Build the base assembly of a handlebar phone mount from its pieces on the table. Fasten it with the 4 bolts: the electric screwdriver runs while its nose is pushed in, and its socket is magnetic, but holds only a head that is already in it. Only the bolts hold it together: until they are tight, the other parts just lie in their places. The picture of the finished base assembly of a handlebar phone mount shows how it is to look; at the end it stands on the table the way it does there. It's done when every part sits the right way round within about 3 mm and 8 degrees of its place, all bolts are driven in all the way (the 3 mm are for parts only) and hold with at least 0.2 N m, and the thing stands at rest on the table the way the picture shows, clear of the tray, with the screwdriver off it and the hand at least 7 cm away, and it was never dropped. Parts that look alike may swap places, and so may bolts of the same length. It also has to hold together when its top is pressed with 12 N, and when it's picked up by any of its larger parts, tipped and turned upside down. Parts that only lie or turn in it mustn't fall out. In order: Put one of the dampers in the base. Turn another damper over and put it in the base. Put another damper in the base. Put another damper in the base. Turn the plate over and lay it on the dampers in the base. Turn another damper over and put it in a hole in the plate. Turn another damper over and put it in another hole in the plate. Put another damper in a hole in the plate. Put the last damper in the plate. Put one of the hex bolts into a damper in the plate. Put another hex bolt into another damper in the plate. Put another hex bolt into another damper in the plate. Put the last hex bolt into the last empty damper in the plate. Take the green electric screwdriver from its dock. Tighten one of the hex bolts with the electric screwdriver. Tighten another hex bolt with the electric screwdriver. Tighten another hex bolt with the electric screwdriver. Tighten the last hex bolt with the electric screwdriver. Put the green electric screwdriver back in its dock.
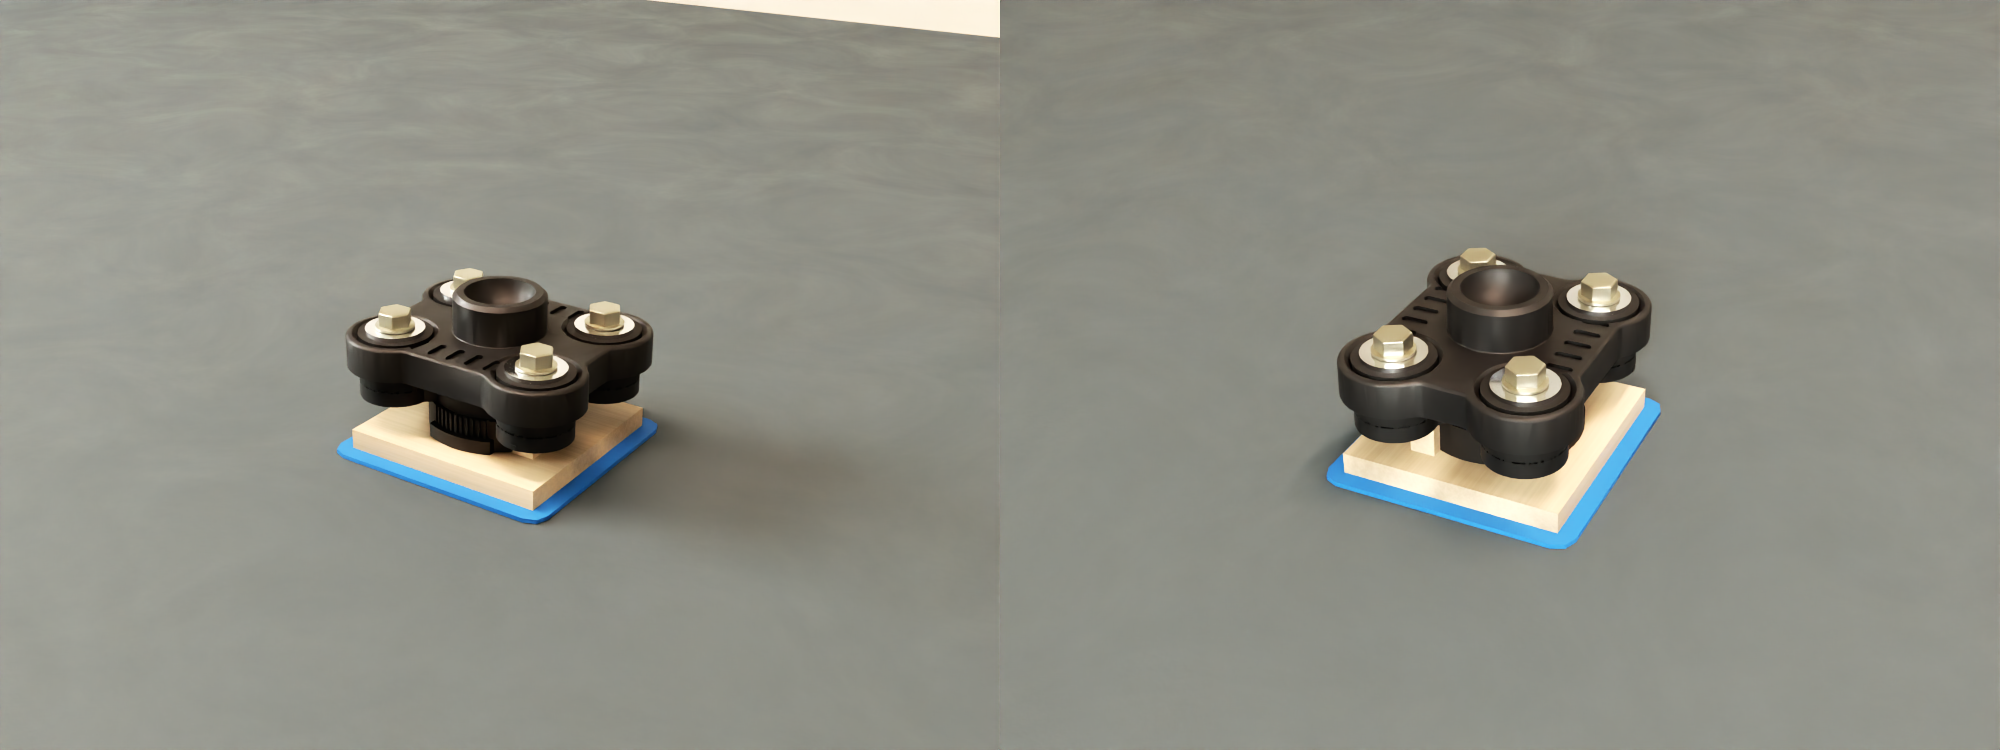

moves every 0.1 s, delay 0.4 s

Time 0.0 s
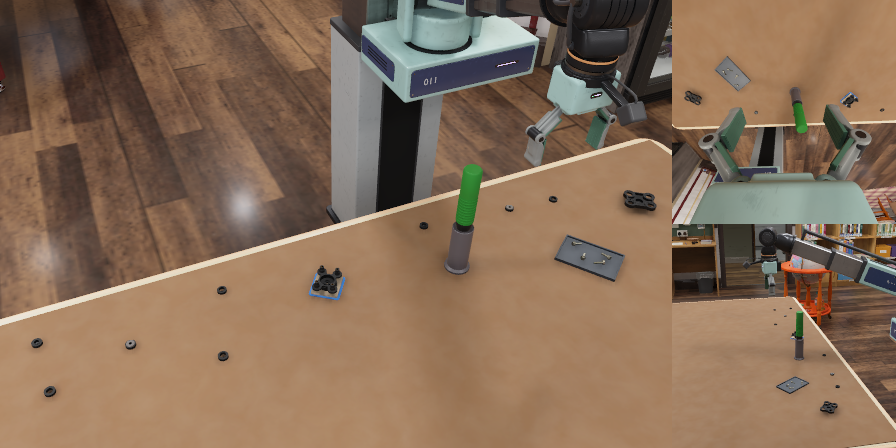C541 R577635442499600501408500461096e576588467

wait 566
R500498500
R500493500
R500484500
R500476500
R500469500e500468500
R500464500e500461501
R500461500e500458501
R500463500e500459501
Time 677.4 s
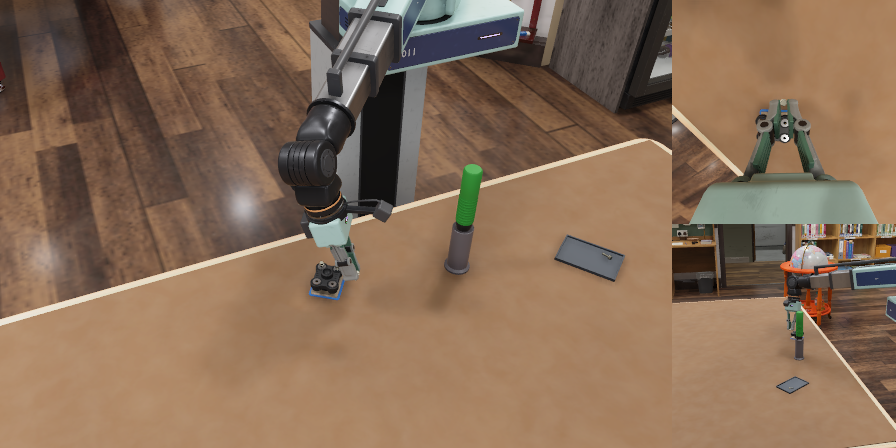C541 R500701450532595497485501401009e495644477

R495506500
hold
hold
hold
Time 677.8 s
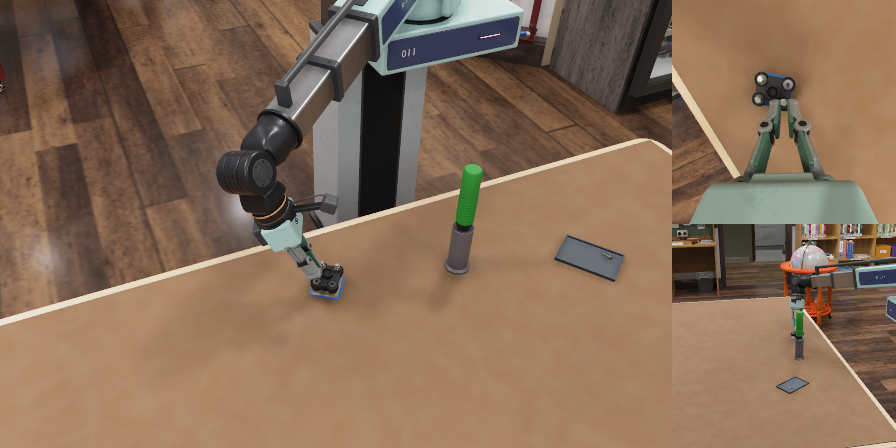C541 R486703452542591500499501400009e474648476

hold
hold
hold
hold
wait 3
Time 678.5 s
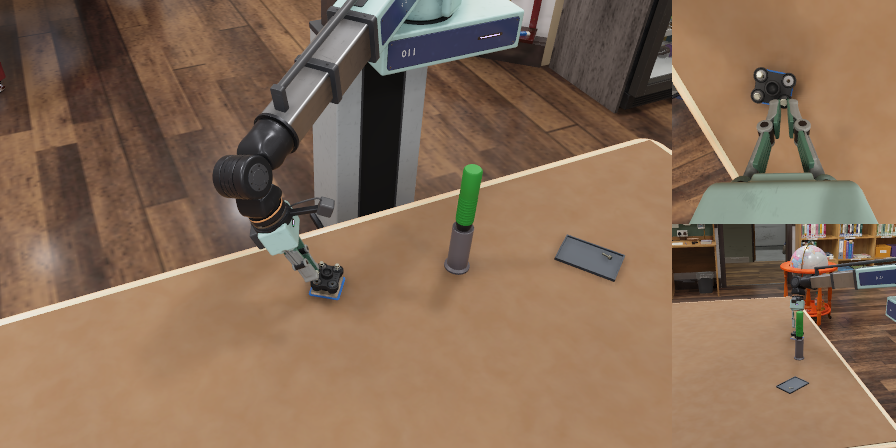C541 R485705452543591501500501400009e472650475

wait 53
R500501500
R500504500
R500505500
R500506500
hold
hold
R500501500
hold
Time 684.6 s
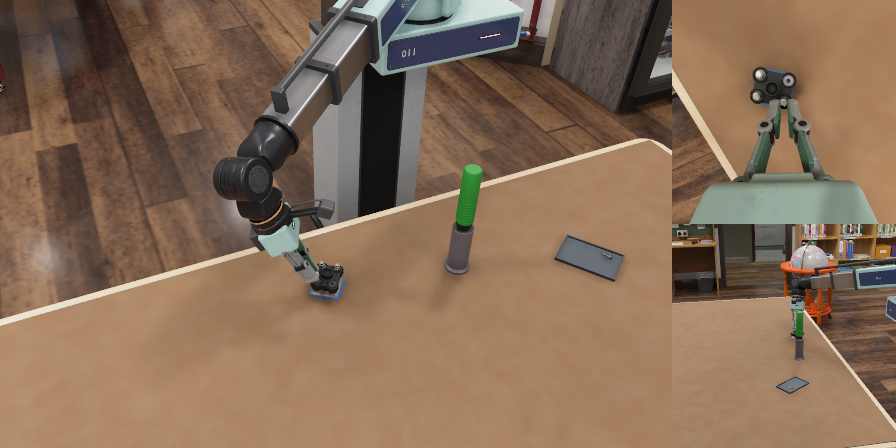C541 R485706452543591501500501400009e472650475

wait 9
R500502500
R501503500
R501504500
R501503500
R500503500
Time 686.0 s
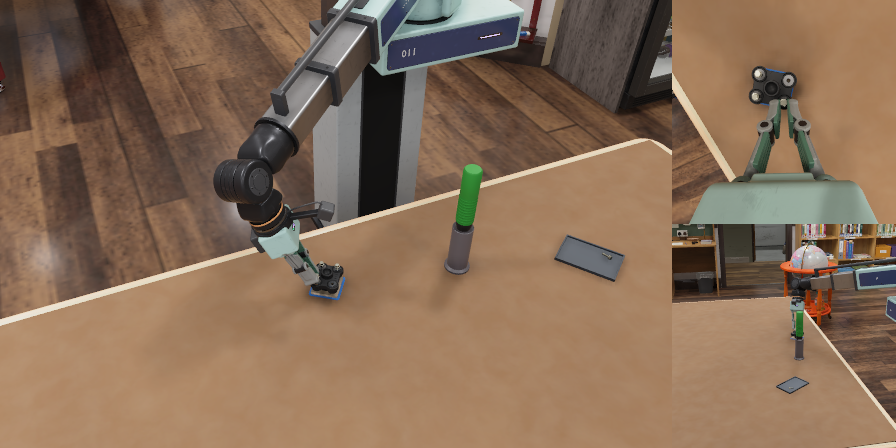C541 R485707452543591501500501400009e472651475

R500502500500500500506
R500501500
hold
hold
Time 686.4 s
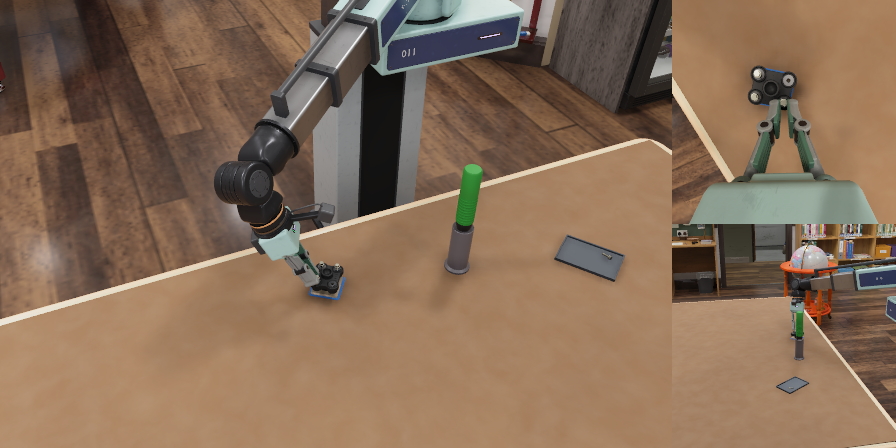C541 R485708452542591501500501400009e472652475

hold
hold
hold
hold
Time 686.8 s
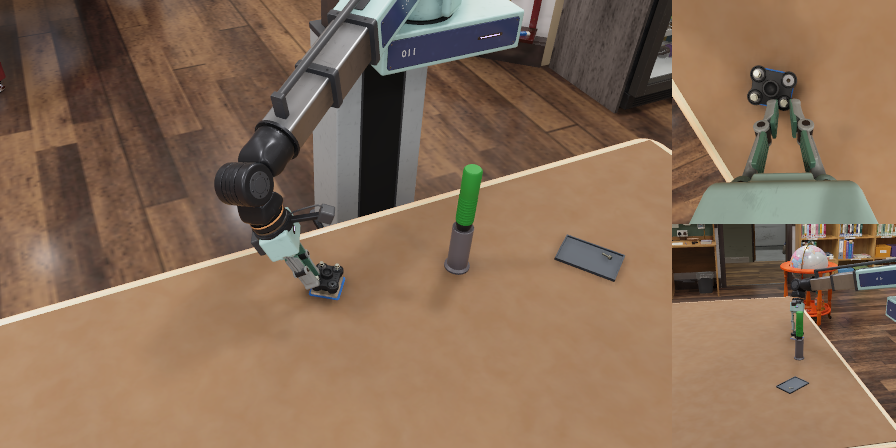C541 R485708452542591501500501400015e473653475

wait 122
R500496500
R500490500
R506484498500501501500
R517481495500503503500
R532484490500506505500
R547491486500509507500
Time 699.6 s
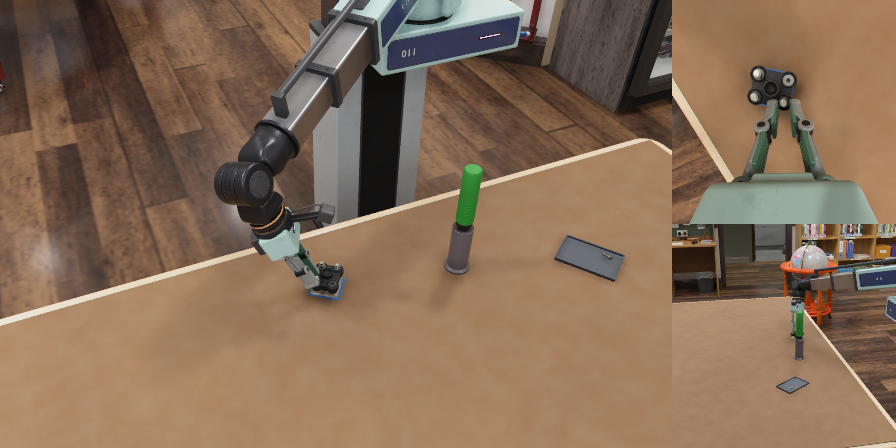C541 R485708452542591501500501400015e472652475

R557498482501511509500
R563501480501512510500
R563503479501512510500
R563503479501512510500
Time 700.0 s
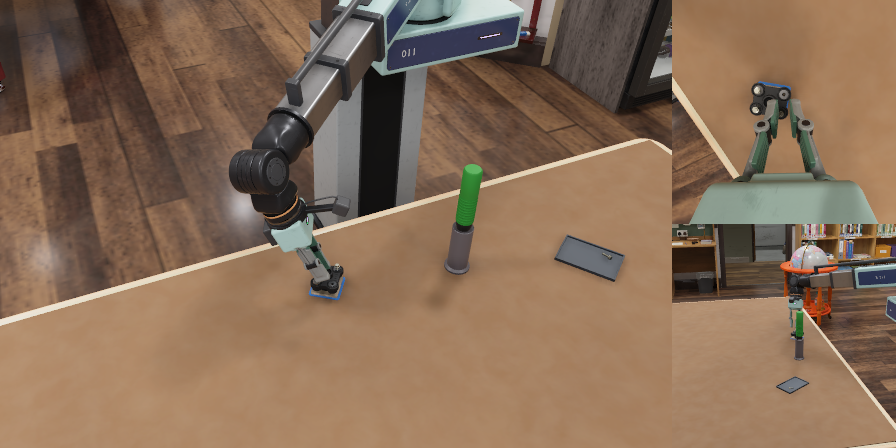C541 R492702450539592499495501400015e478647475

R562503479502512509500
R562502480503512509500
R562502483503513510500
R564502488503513510500
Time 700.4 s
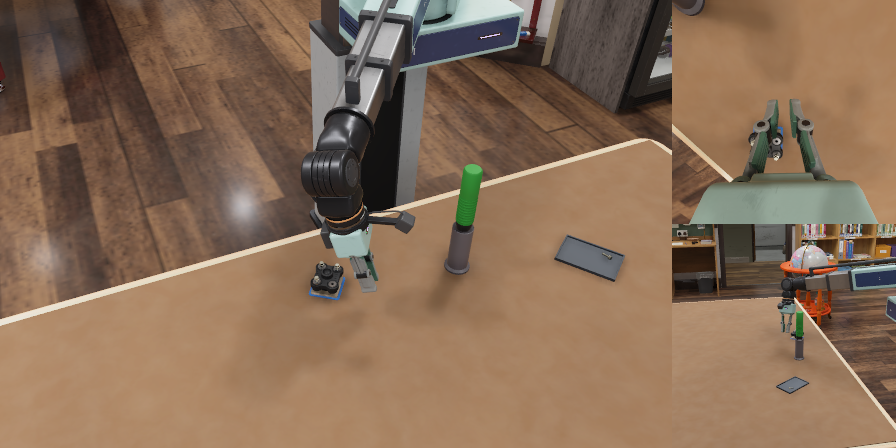C541 R513702443526596496481501402015e502644472

R565502493504513510500
R566502497505513510500
R567503502506513510500
R567503507506513510500
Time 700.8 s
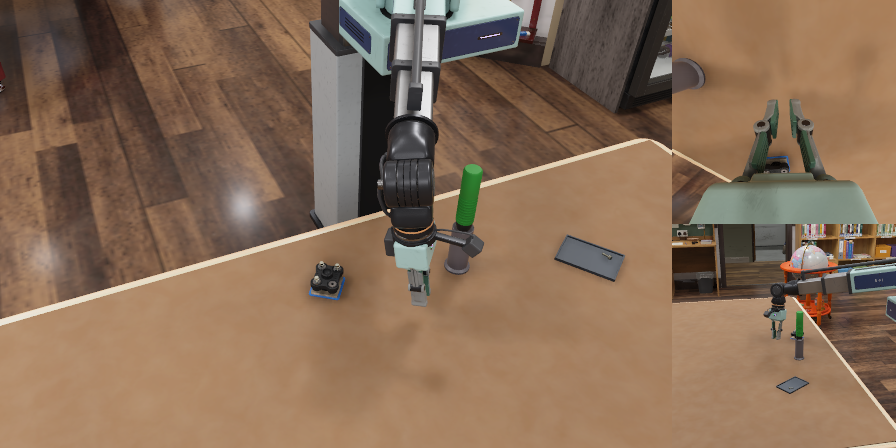C541 R535703436513599496466501406015e526644466

R566503513506513510500
R564503519506513510500
R561503525507513510500
R558503529508513509500
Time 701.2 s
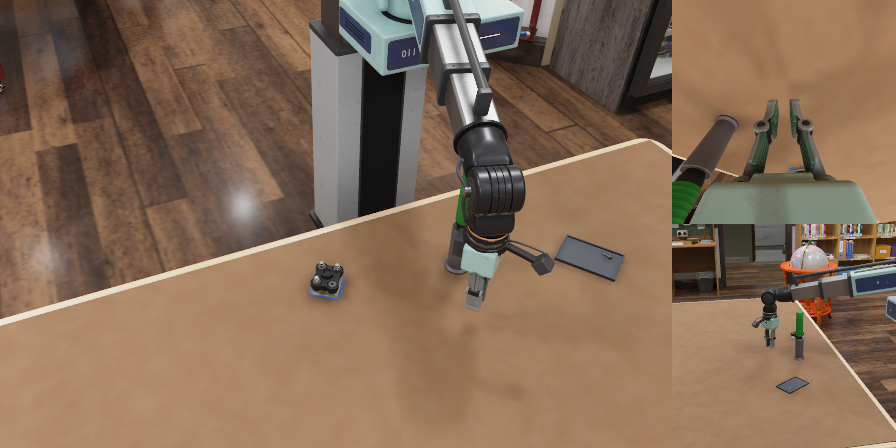C541 R558704435500600501452501412015e553644462

R556503532508512509500
R554503534508512508500
R553503535508512508500
R553502535509512507500
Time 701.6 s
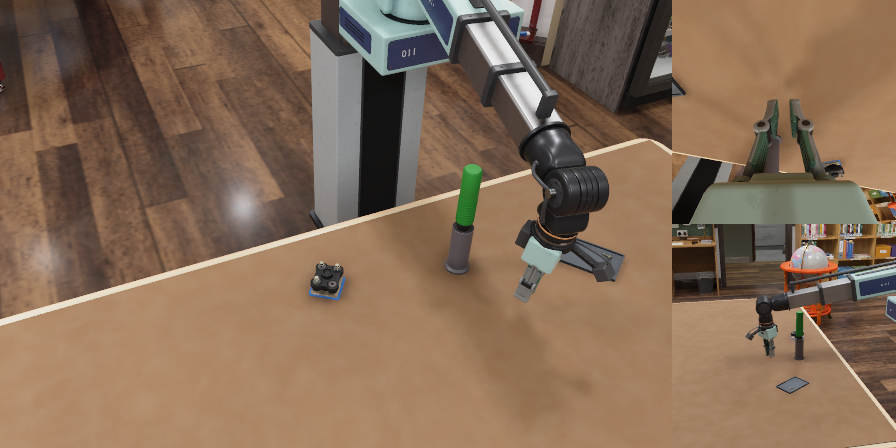C541 R581705442488599510438500421015e578645462

R553503535509512507500
R553504535509512506500
R551504535509512506500
R549503535509511506500
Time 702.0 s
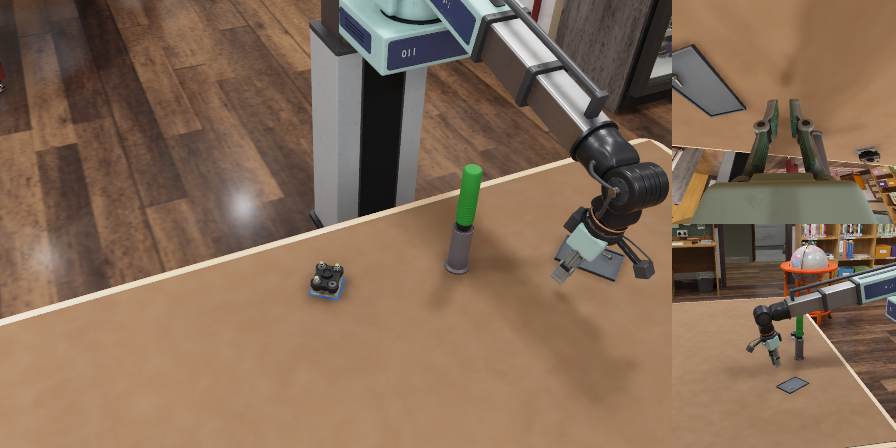C541 R600706453480596521427499431015e599648466

R539504529508509505500
R526506519506506503500
R513507510
hold
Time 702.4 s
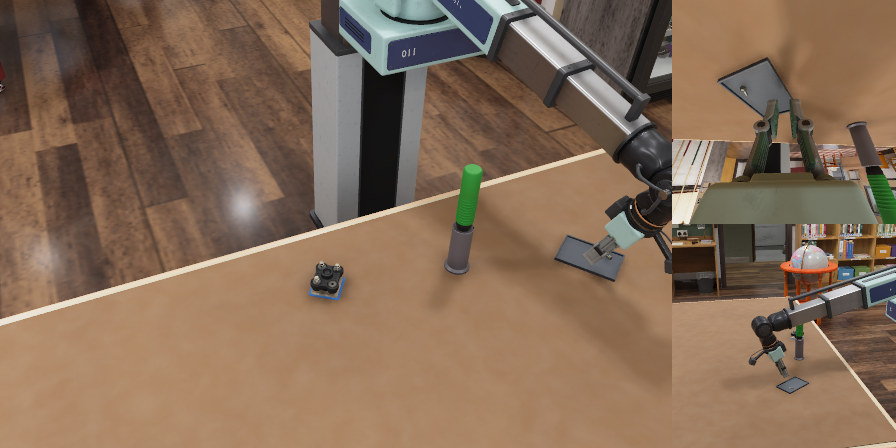C541 R618707466476591534418499443015e618651470

hold
hold
hold
hold
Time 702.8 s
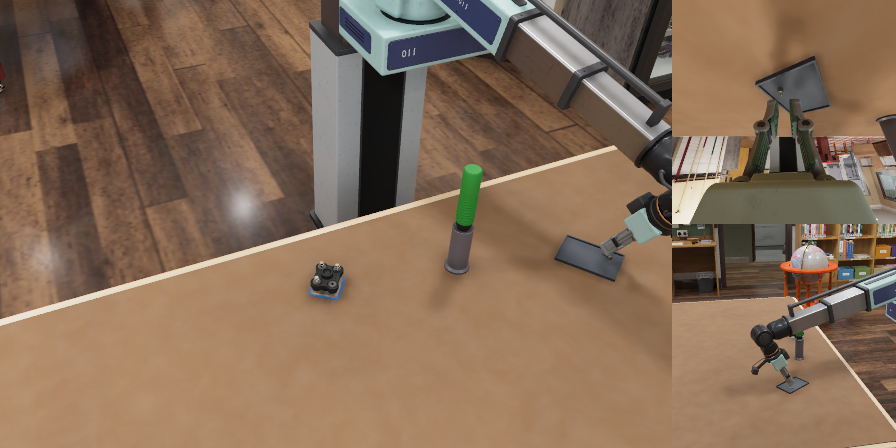C541 R627709472475588541414499448015e628654472

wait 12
R500503500
R500508500500499500500
R500511500500497500500
R500512500500497500500
R500510500500497500500
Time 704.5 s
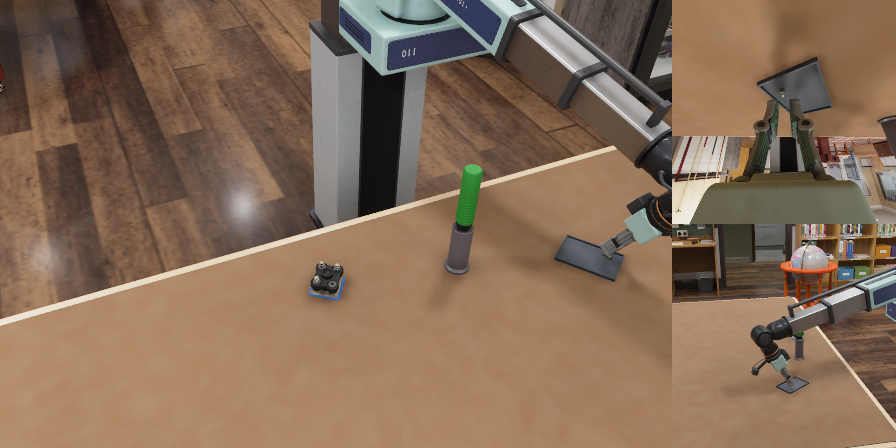C541 R627709472475588541414500448015e628655472

hold
R500503500
hold
R500500500500500500492
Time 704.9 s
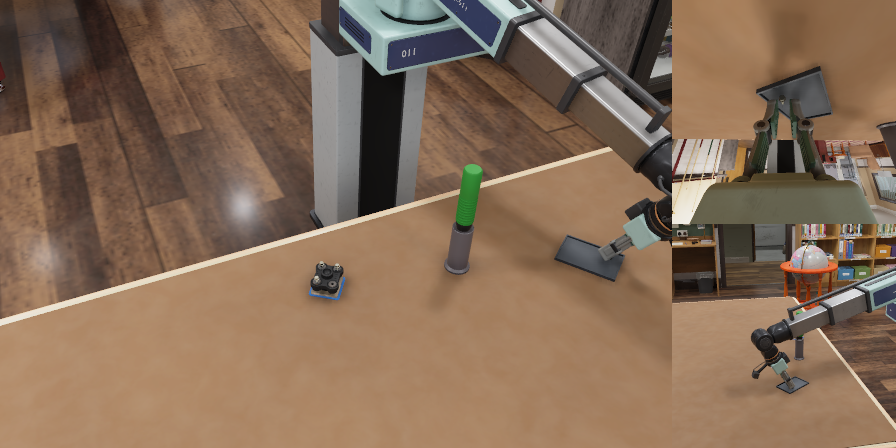C541 R627713472474588540416500446015e629657472

R500500500
hold
hold
hold
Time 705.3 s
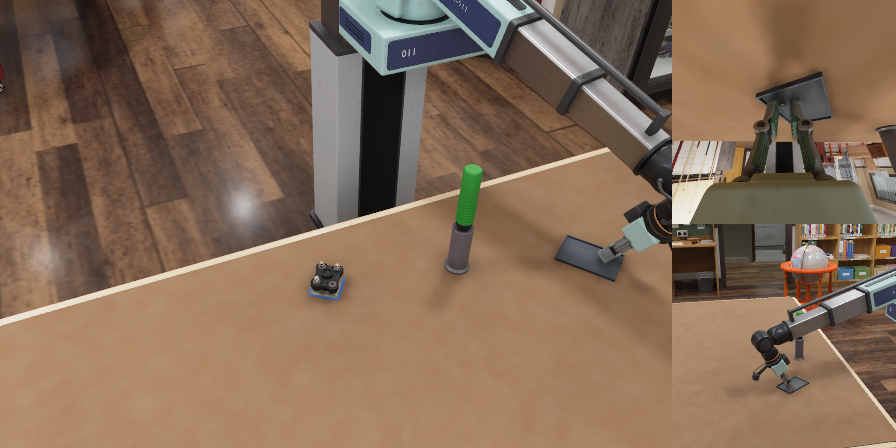C541 R627714472474588540417500445015e629659472

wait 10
R500498500500501500500
R501495501500503500500
R500494502500507500500
R499495502500514500500
R498498501500519500500
R497499501500522500500
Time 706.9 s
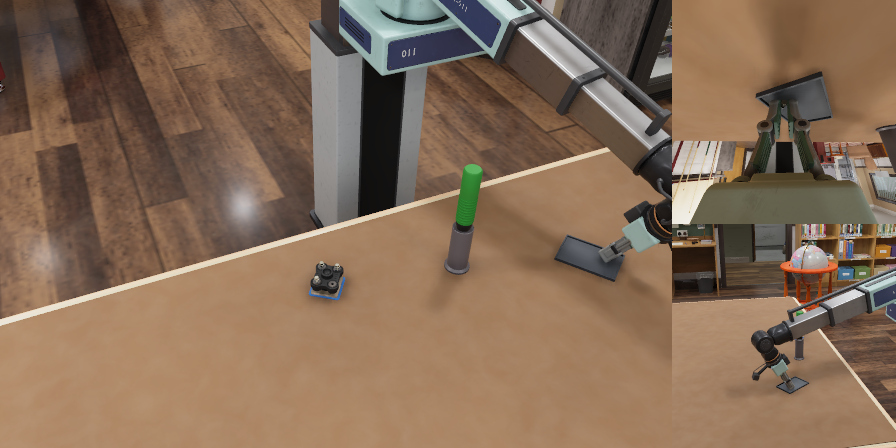C541 R627714472474588540416500445008e629659472

R497500501500522500500
R497500501500523500500
R497500501500523500500
R496500500501523500500
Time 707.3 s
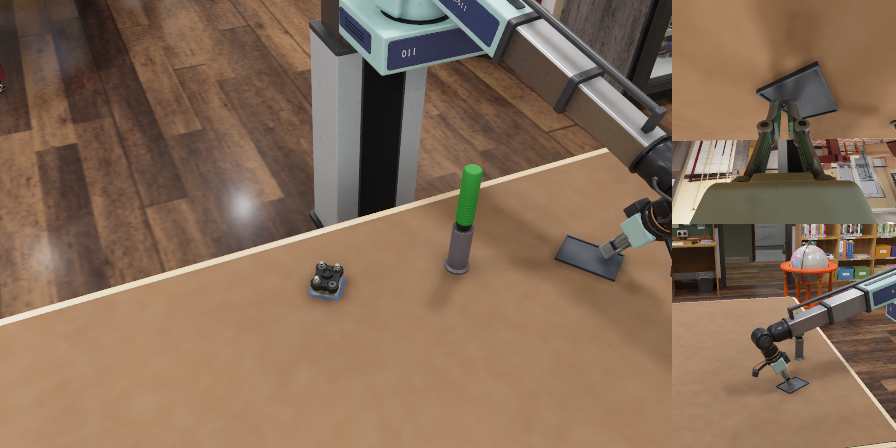C541 R626712473479588543410500457008e626657471

R496500500501522499500
R497500500500522499500
R497500501500522500500
R497499501500523500500
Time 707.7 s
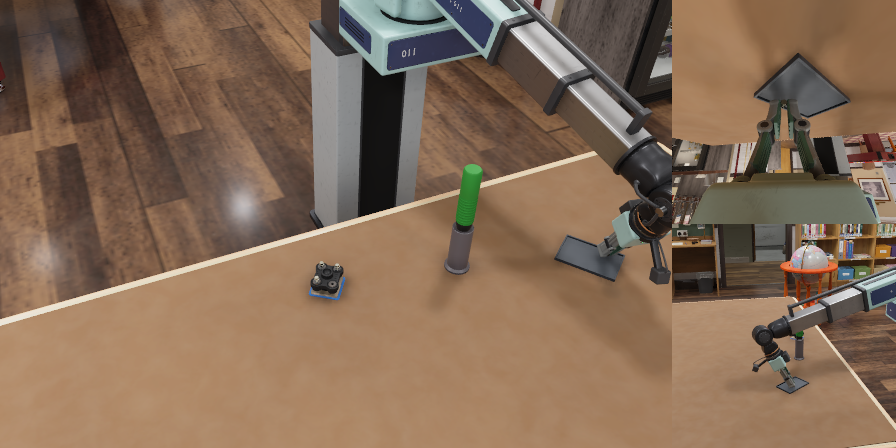C541 R625712474490588547402499480008e619657470

R497499501500523500500
R497499500500523500500
R497500501500522500500
R497500501500522500500
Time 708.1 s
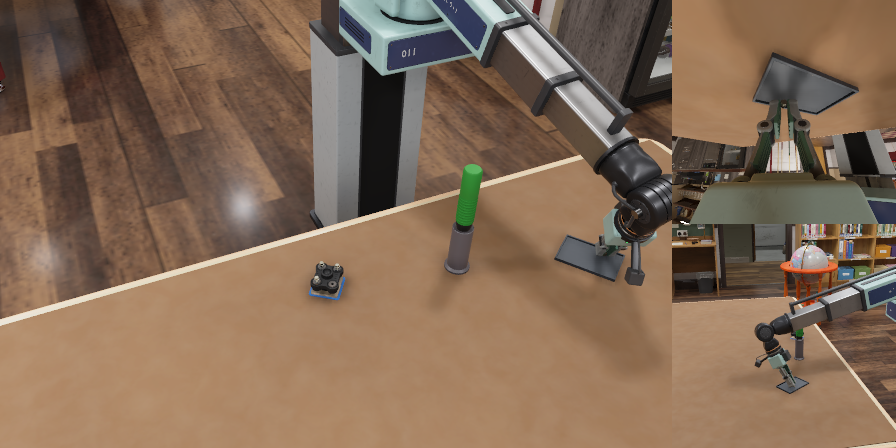C541 R623712474505588547401500511008e611657470

R497501501500522500500
R497501501500521500500
R498503501500516500500
R499505501500510500500
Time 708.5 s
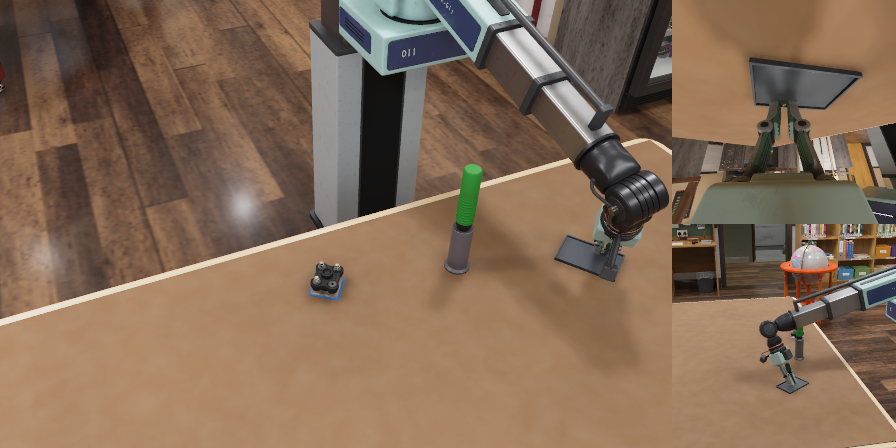C541 R622712475518588544407500538008e604657473

R499505500
hold
R499501500500500500507
hold
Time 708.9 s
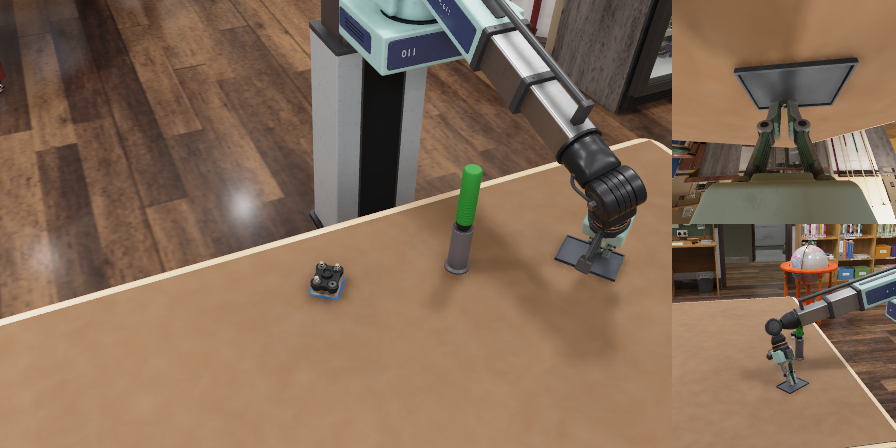C541 R621713476528588538420500559008e598657477

hold
hold
hold
hold
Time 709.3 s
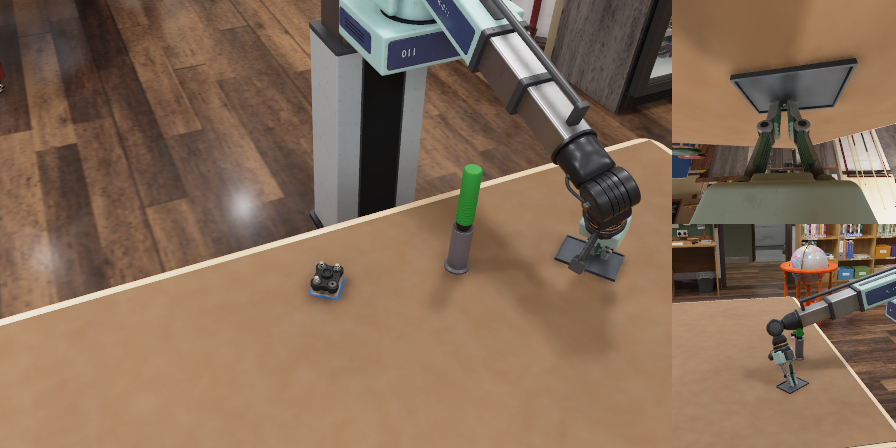C541 R621714476529588537422499563008e597658477

R500500500502500498500
R500500499507500495500
R499499498511500491500
R498499497514500488500
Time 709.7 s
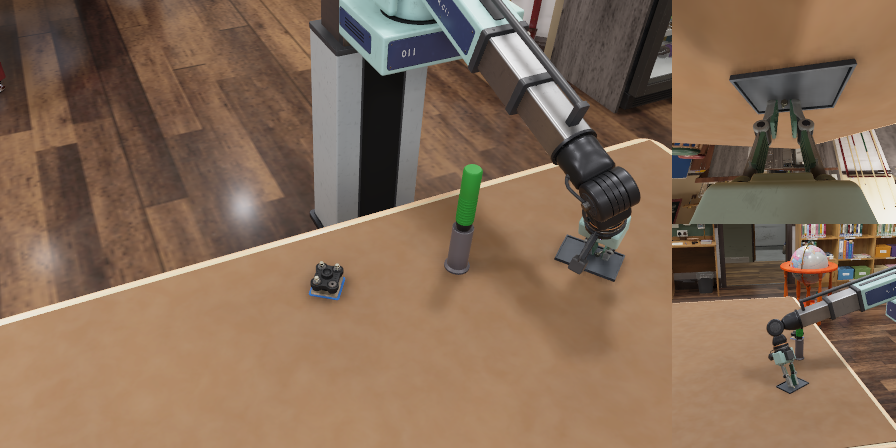C541 R621714476529588537422499563016e597658477

R498499498516500487500
R498499498517500487500
R499500498517499487500
R498500497517499487500
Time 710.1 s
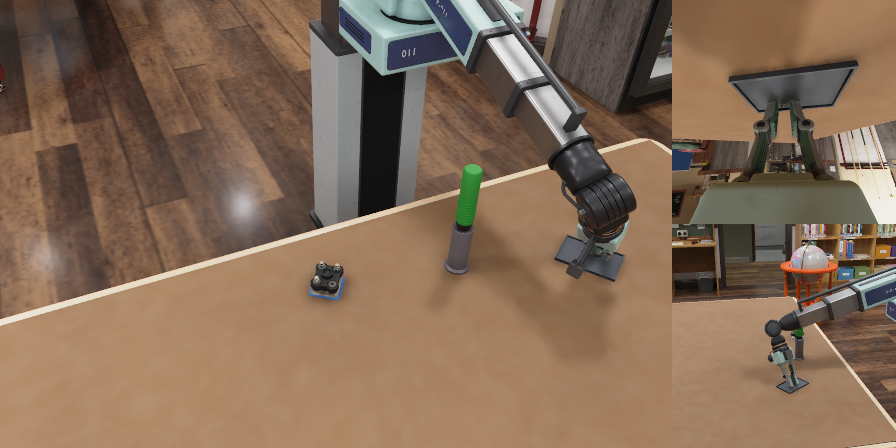C541 R621714476534584543422499563015e595660474

R498500497516500487500
R498501498515500488500
R499500499512500491500
hold
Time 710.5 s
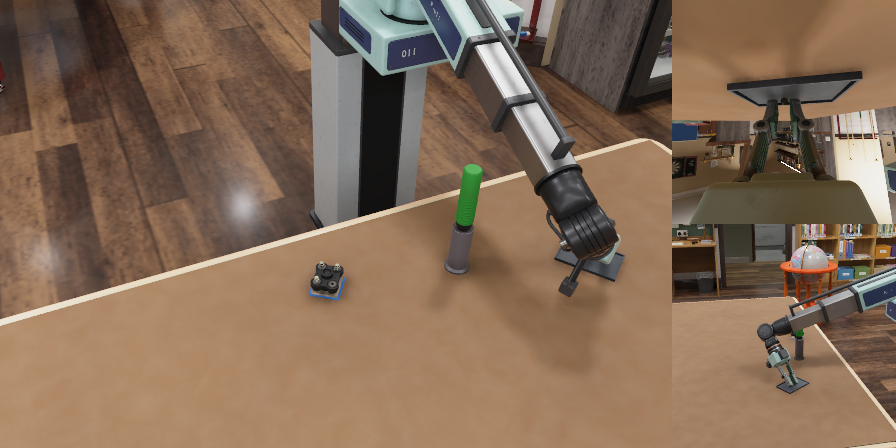C541 R620714475546568558422499562015e589668465

hold
R500500500
hold
hold
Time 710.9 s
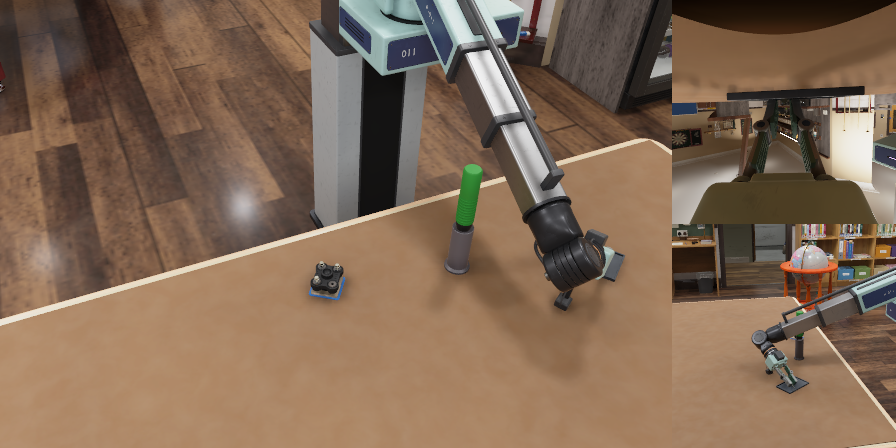C541 R619715474554549568422499562015e585678458

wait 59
R500500500499502500500
R500501501498506501500
R499501502497510503500
R499501503496513504500
R500501502496512504500
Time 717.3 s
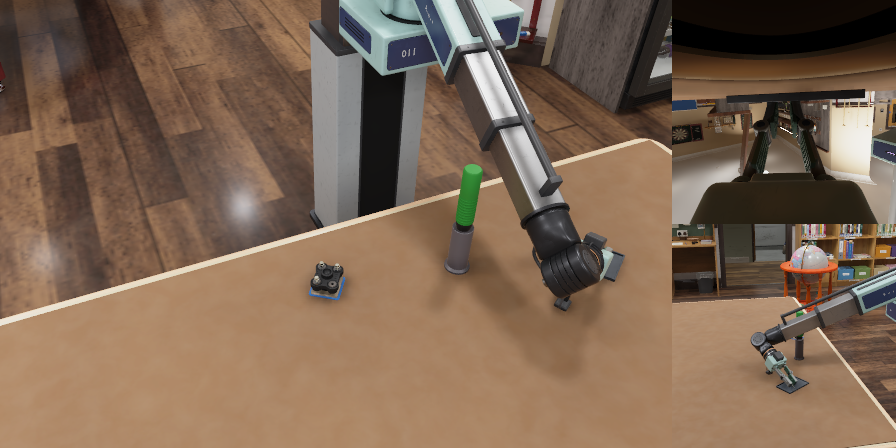C541 R619715474555546570422499562015e584679457

hold
hold
R500500500500501500500
hold
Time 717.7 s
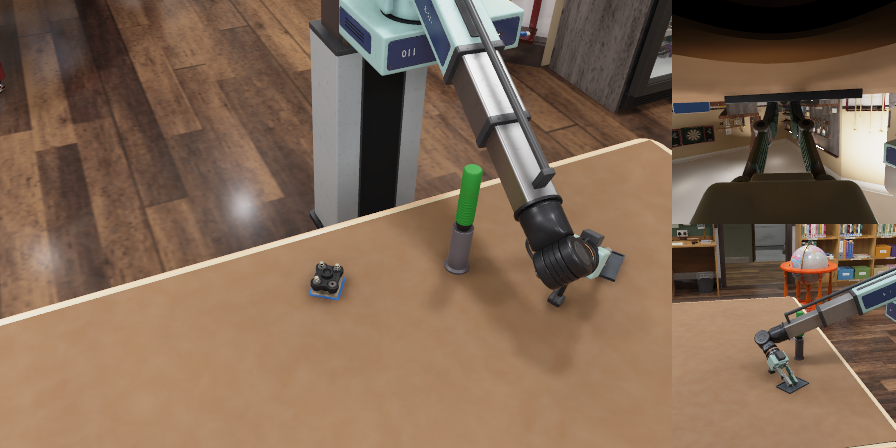C541 R619715475560550563428499570015e581677462

hold
hold
hold
hold
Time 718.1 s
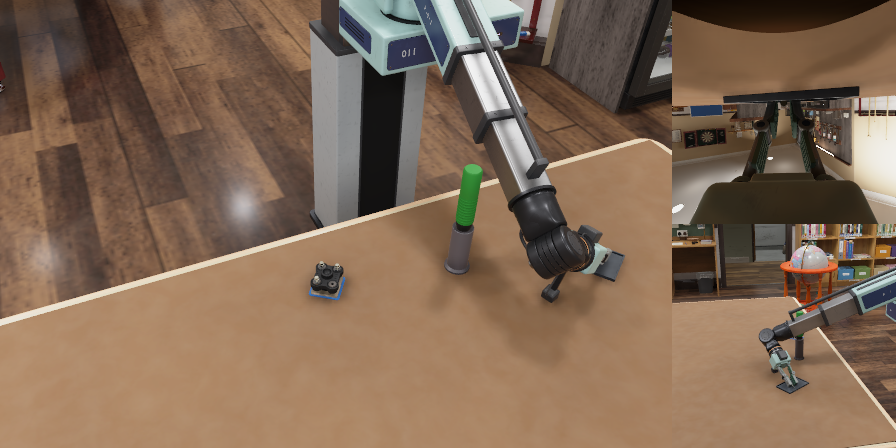C541 R619715476563553557433499574015e580676465

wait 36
R500500500500500500491
hold
hold
hold
hold
hold
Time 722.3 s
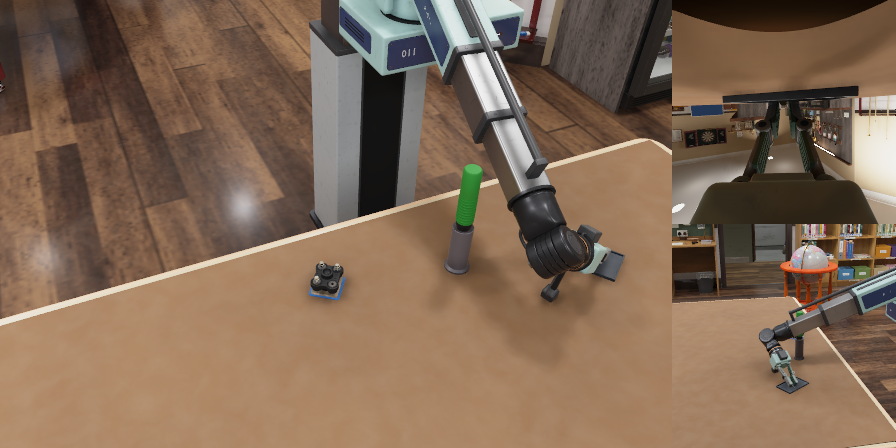C541 R619715476563552557433499574009e580676465

R500497500
R500492500
R498485499498500502500
R495478497495500505500
R491477495492501509500
R488482492488502513500
R486489490486502516500
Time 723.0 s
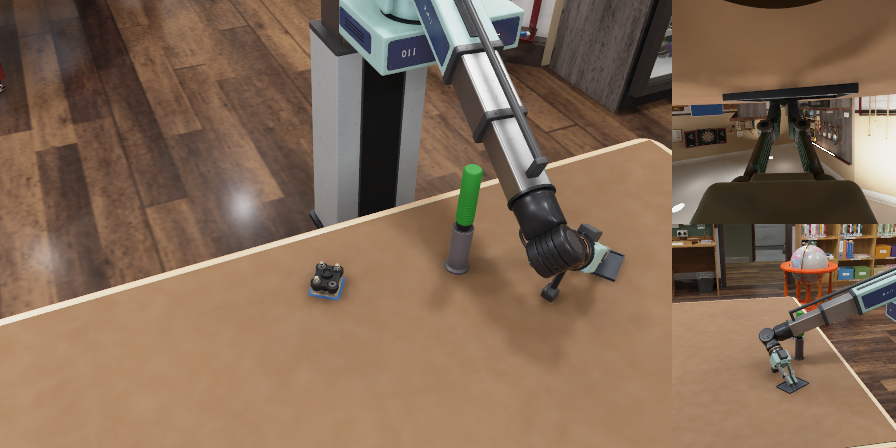C541 R619714476563552557433499574009e580675465

R486494490485502517500
R485496490485502517500
R485496490485502517500
R485496489485502517500
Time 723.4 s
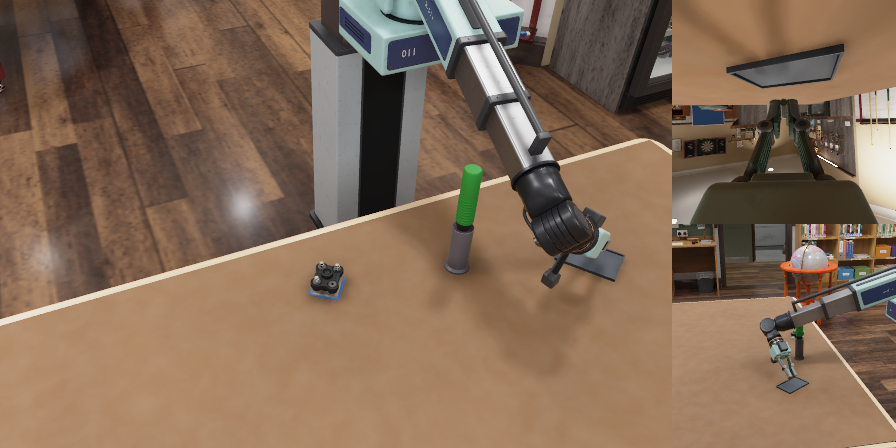C541 R617707474558563552434499575009e580664467

R484497489485503518500
R481498488486504518500
R477498488486505518500
R472498486487507517500
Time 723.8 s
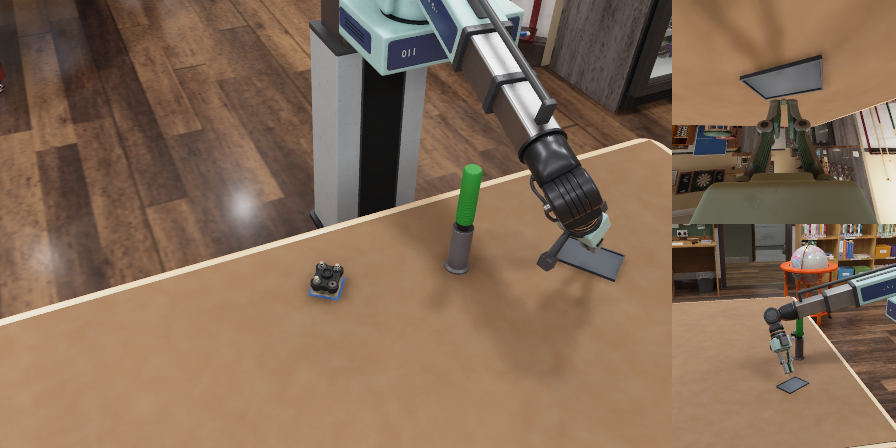C541 R612704471544582537436499577009e582653472

R465498484488510516500
R456499481491514513500
R449499479494518509500
R444500477497521505500
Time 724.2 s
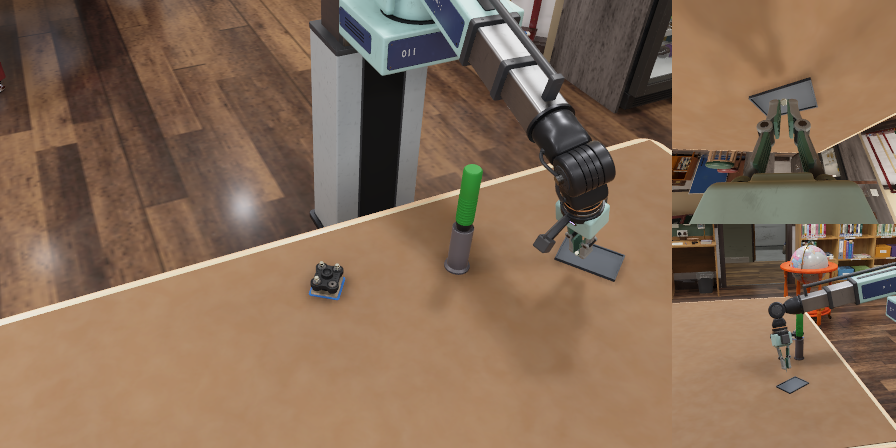C541 R605703467526594521439499579009e585646478

R443500476498522504500
R441500477499522504500
R440500480499521505500
R438500483499521506500
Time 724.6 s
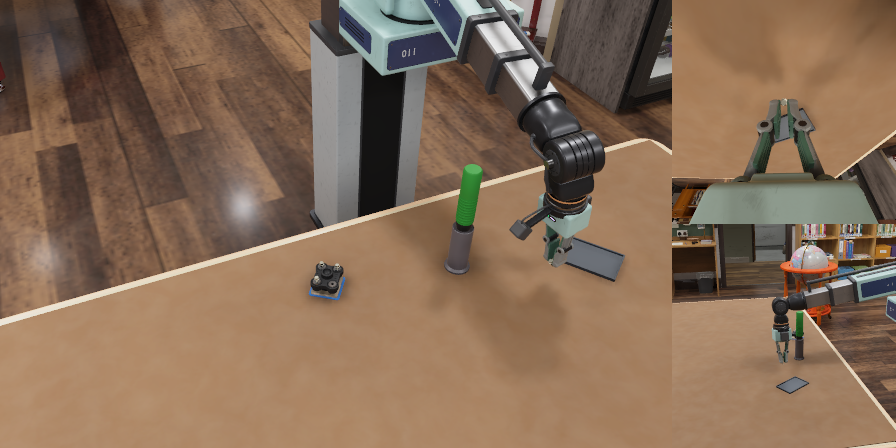C541 R592702461512599507452500588009e579643480

R438501486499520507500
R437501490499520509500
R437500494500519510500
R437499497500518511500
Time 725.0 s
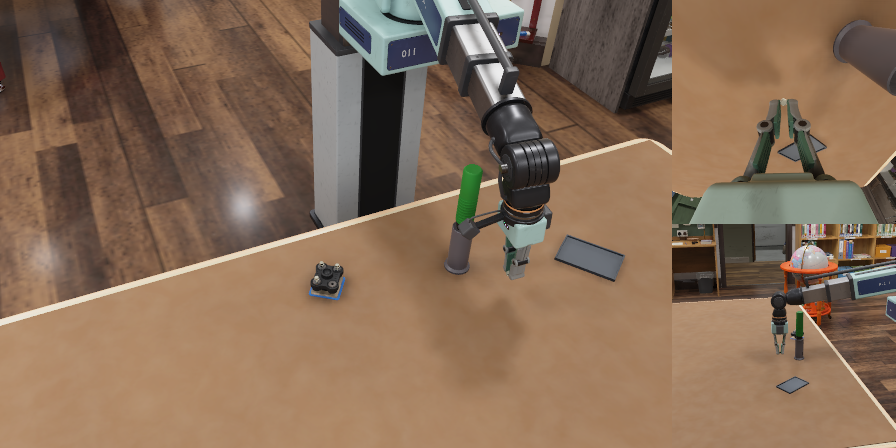C541 R571702453508600502477500597009e564643475

R438498499501516513500
R438499502502516513500
R438499504502516514500
R438499505503516514500
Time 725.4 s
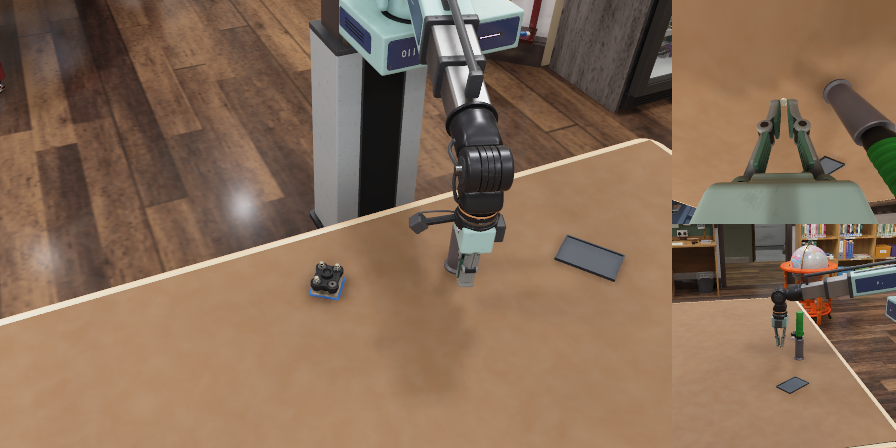C541 R550702450499600500501500600009e549643473

R438499505504515514500
R440499504504515513500
R443500504505514512500
R453503504504511510500
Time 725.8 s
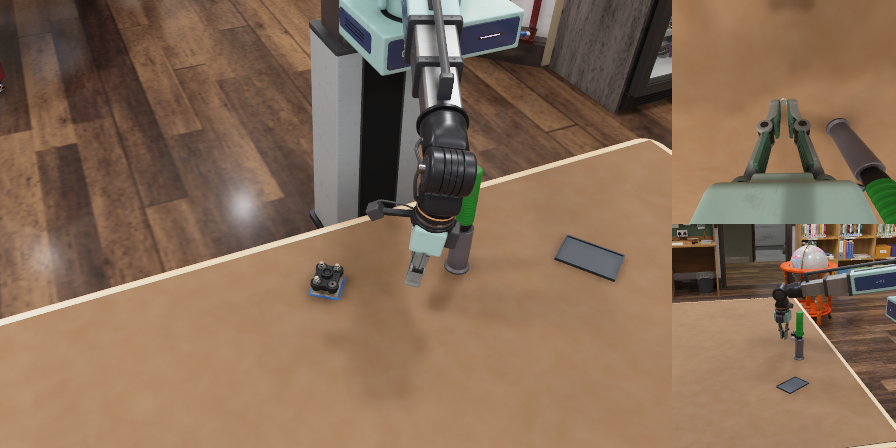C541 R528702450485599503521500598009e538643471

R470508503503507507500
R485509502
R494507501
hold
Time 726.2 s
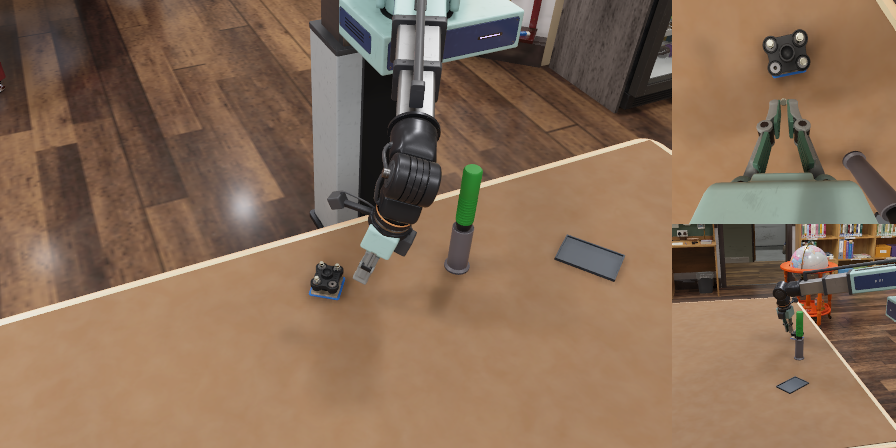C541 R508702451471595512539500592009e526644468

hold
hold
hold
hold
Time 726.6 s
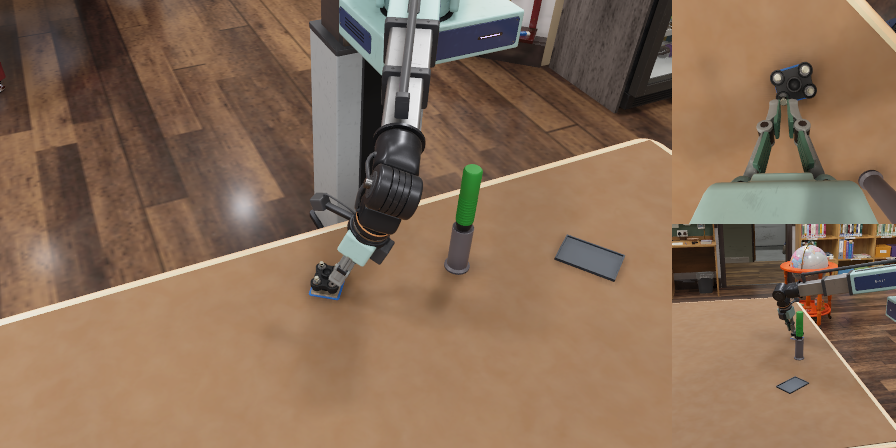C541 R500704452466593516545500589009e522648466

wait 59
R500501500
R500503500501500500500
R500505500
R500506500
R500505500
hold
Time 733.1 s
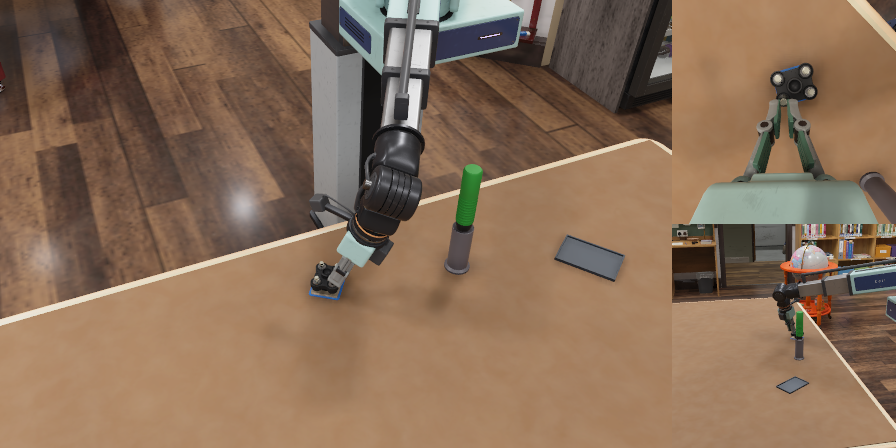C541 R500705452466593516545500590009e521648466

R500502500
hold
hold
hold
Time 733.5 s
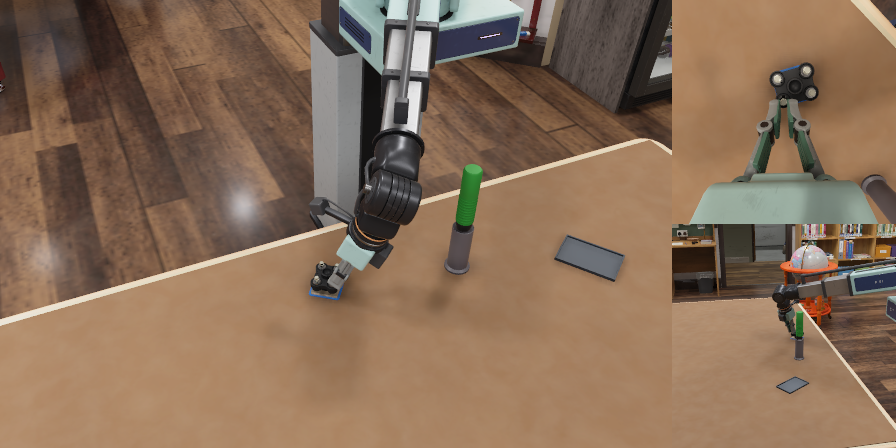C541 R500706452466592517545500590009e521650465

hold
hold
hold
hold
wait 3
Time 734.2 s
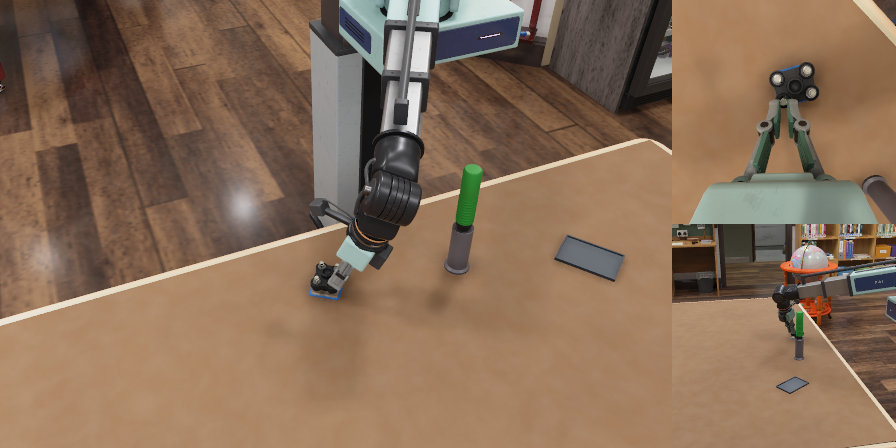C541 R500707452466593517545500590009e521650465

R500502500
R500503500
R500504500
R500504500
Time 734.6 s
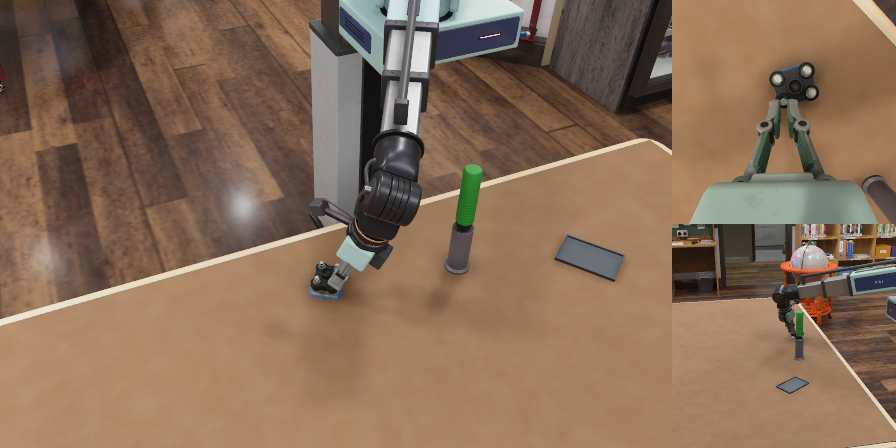C541 R500707452466593517545500590009e521650465

hold
R500501500500500500506
hold
hold
